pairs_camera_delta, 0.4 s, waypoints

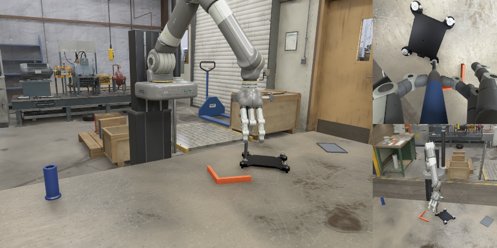R 245 30 1095, -1 98 22, 4 22 -97, 22, tips 0 -26 157, 30 94 176, 0 20 160, -30 94 176. Base. Camera 426, 0 -98 -22

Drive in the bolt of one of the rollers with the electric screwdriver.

position x=-2 y=+0 z=+0 rotation rx=+0.1 ry=+0.0 rz=+0.1 grip=-14 thumb thumb_x=+0 thumb_y=+16 thumb_z=-9 index index_x=+0 index_y=+0 index_z=+0 middle middle_x=+0 middle_y=-24 middle_z=-13 ring ring_x=+0 ring_y=+0 ring_z=+0 | base forward=+0 left=+0 turn_left=+0.0
